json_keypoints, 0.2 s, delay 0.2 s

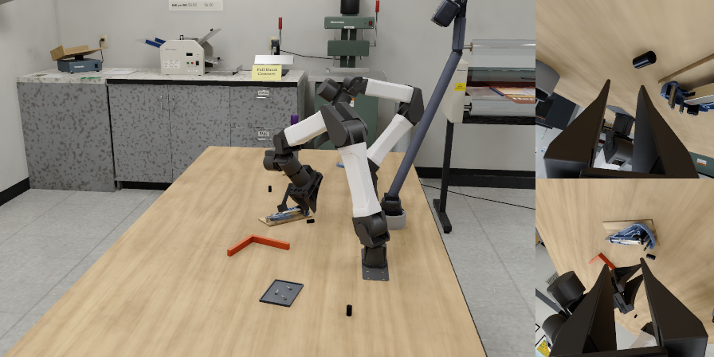R 266 -213 213, 41 47 -78, -72 -37 -59, 30. L 257 39 54, -48 -38 -79, 78 -60 -18, 28. Camera 153 1757 693, 13 -95 -30, -99 -14 0
{"right": {"points": [216.8, -269.2, 306.8, 283.3, -203.6, 227.5, 247.8, -221.8, 198.2]}, "left": {"points": [315.5, 85.2, 148.5, 275.9, 24.7, 49.8, 238.8, 53.6, 58.5]}}

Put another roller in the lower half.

{"right": {"points": [216.8, -269.3, 307.0, 283.4, -203.7, 227.7, 247.8, -221.9, 198.3]}, "left": {"points": [324.8, 85.0, 134.1, 281.5, 13.4, 44.8, 247.3, 46.7, 47.4]}}
